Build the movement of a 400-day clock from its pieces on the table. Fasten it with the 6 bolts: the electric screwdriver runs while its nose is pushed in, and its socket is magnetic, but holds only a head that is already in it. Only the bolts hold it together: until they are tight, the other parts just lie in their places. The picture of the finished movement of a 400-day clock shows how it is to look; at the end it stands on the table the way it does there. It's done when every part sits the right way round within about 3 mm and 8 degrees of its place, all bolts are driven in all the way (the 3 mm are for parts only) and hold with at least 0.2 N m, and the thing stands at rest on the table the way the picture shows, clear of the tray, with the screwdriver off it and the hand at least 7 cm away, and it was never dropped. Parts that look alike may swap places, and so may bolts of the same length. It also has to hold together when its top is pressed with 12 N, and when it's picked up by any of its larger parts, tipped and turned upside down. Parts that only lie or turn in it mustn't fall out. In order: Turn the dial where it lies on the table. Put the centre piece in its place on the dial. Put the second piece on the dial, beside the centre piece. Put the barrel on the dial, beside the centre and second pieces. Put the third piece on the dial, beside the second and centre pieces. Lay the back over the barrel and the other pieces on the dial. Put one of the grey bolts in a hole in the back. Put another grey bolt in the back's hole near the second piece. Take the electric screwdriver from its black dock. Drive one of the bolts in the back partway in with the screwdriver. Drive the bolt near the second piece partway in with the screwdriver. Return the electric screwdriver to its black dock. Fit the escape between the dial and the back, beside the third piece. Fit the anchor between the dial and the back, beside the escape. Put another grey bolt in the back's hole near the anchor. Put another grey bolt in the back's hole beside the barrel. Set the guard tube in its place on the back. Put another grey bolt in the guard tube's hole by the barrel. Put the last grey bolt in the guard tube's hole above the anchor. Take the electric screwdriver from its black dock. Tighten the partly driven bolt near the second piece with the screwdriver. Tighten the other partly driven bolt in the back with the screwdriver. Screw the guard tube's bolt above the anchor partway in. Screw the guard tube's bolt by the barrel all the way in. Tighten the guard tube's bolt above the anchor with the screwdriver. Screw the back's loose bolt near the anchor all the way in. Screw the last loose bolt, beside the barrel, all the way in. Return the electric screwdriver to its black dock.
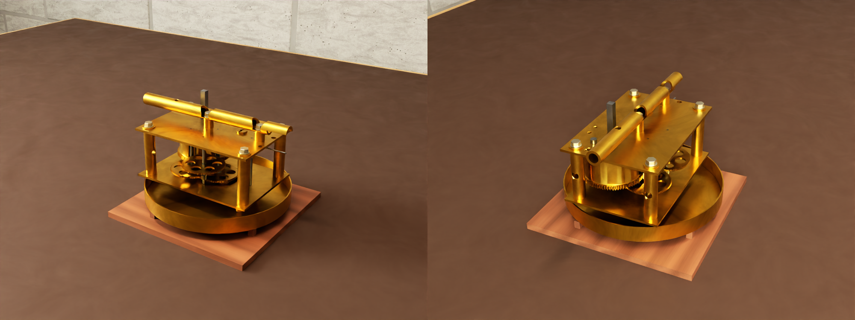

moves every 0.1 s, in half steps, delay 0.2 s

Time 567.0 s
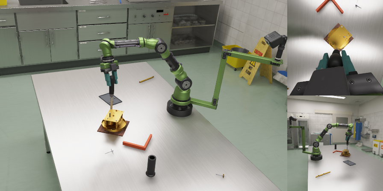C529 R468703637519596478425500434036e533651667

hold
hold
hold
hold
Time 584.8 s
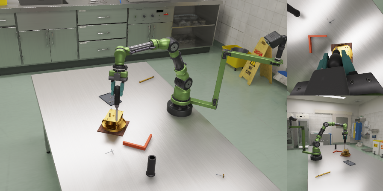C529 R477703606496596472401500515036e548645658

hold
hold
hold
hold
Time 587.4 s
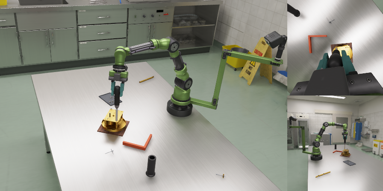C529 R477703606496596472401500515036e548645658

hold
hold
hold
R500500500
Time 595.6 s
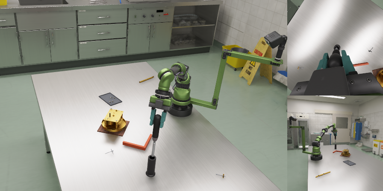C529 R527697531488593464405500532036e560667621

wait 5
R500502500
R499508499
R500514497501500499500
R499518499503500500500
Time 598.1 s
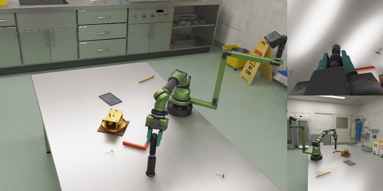C529 R525721528490596472405500532036e558675616

R500512500
hold
hold
hold
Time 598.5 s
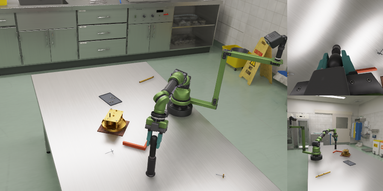C529 R525724527490596472405500532036e559675616

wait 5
R499500501501500501514
hold
hold
hold
hold
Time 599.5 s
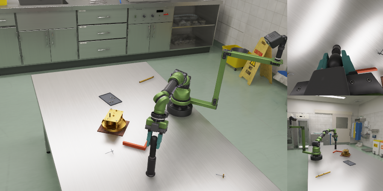C529 R525724527490596472405500532042e559675616

hold
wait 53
R501494501
R500484506
R501472507
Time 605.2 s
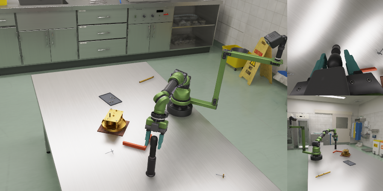C529 R525724528490596473405499532050e559675616

R503466508
R510454510500504497500
R518438510499506496500
R534434509499516493500
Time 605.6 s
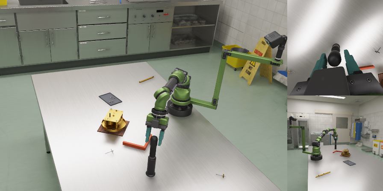C529 R525719529490596473405499532050e559673617

R554442503501530487500
R574462497501542482500
R588488495501550479500
R593504495500554477461
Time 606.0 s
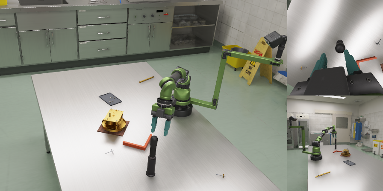C529 R532705531492596473410505544050e561673616

R595516496503554477500
R591522497504554479500
R589532499504554479500
R591540500504554479500
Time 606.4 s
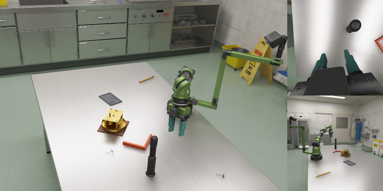C529 R552705530498597476436517575050e570670616

R591546503506554480500
R588552503507552482500
R583554502509550483500
R581558502510548484500
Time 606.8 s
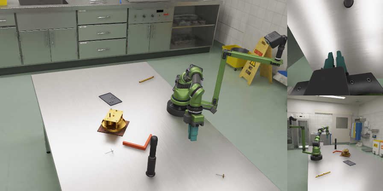C529 R572713530504598479474521594011e580667618

R575560502509546486500
R572566502507544487500
R569568502509544489500
R566572502509540489500
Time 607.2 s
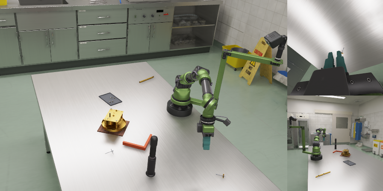C529 R590726530509598484512515598011e588669617

R562578503509538489500
R555580504509532492500
R542580503506524494500
R528570500504516496500
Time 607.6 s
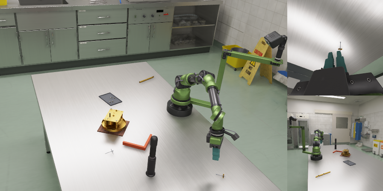C529 R604742531513598487542507590011e596675615

R516552499
R506530497499502499500
hold
hold
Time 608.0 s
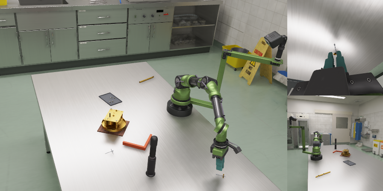C529 R611757531514598489554502584011e599682613

hold
hold
hold
hold
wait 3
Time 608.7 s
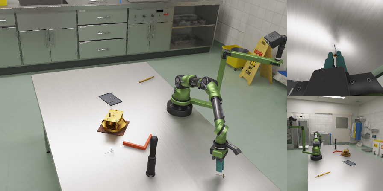C529 R611758531514598488554502584011e600682613

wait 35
R501504499
R503516497
R504526496
R504530496
R504526499
R503520500
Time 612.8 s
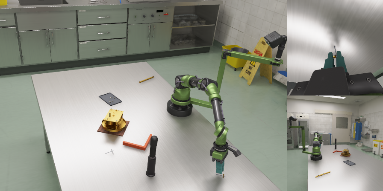C529 R612761530514598488554502584011e600684612

R503514500
hold
hold
R500500500
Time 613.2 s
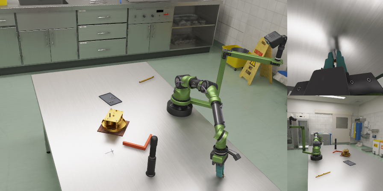C529 R612766530514598488554502584011e600686611

hold
hold
hold
hold
hold
hold
hold
R501500501
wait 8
R501500499
hold
hold
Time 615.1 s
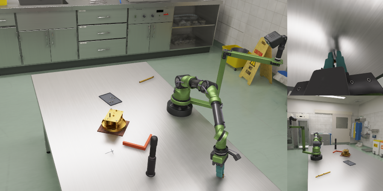C529 R613766530514598488554502584011e600686611

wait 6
R500502500
hold
hold
R500502500
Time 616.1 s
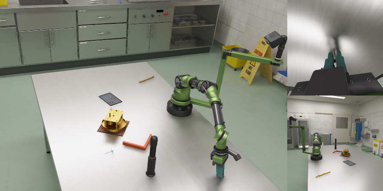C529 R613766530514598488554503584011e600687611

hold
R500502500
hold
R500502500
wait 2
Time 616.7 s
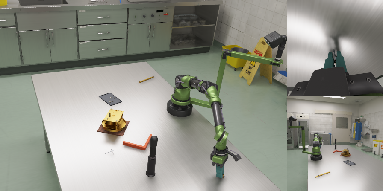C529 R613767530514598488554503584011e600687611

hold
hold
hold
hold
hold
hold
hold
R500502500
hold
R500504500
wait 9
R500504500500500500489
hold
hold
hold
hold
hold
hold
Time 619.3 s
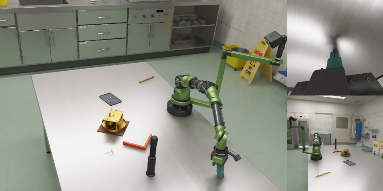C529 R613767530514598488554503584000e600687611

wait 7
R501500501
R501494501
R500484500
R497472500
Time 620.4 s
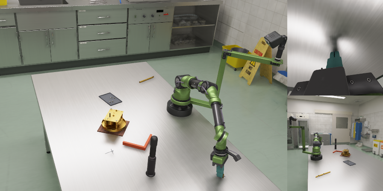C529 R613767530514598488554502584001e600687611

R497470500
R500476500
R501486499
hold
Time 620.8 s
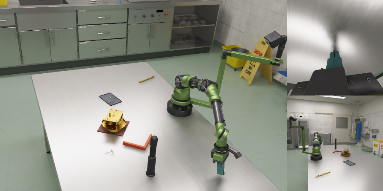C529 R612762530514598488554502584001e600685612

hold
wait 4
R500498500
hold
hold
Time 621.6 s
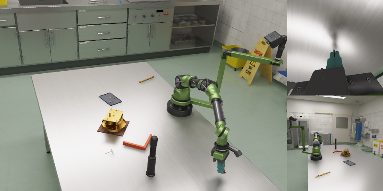C529 R613760530514598488554502584001e600684612

hold
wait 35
R491496508503500500500
R482488518506502497500
R465478535509504494500
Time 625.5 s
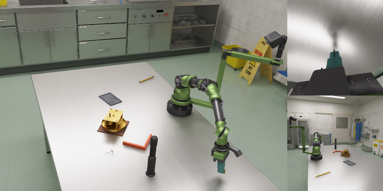C529 R613760530514598488554502584001e600684612

R448472549513506493500
R436470561518508490500
R431470566520508489500
R430472569520510486500
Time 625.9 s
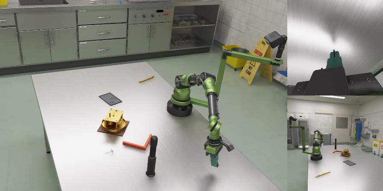C529 R603755538518598495557493582001e596676615

R433476572520512483500
R436476575520512480500
R439476578518514479500
R440476576517516475500
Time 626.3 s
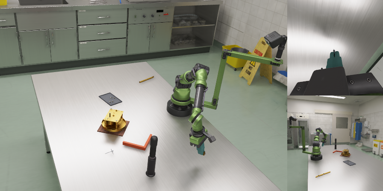C529 R589749554530595507562475575001e587666620

R445476575514518472500
R446476576511520469500
R446476579509524466500
R446476576506528463500
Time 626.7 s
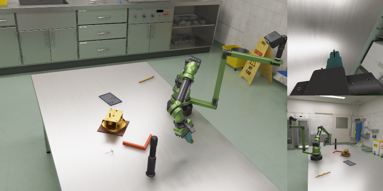C529 R576744570549587512564456563001e576658626

R449478571502532462500
R447480566494536460500
R443480562490540462500
R442482552486544466500
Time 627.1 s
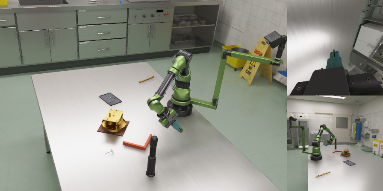C529 R564739586572569499561437548001e565653633

R442486544482546470500
R439492538479548476500
R435494534477550480500
R432498531477552483500
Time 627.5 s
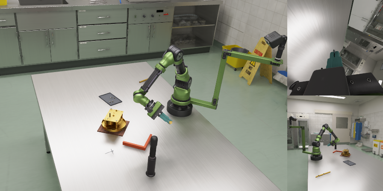C529 R552736597581548465558428537001e553651641

R431502529477552489500
R428504532477552494500
R424506534479554499500
R421510539480556503500
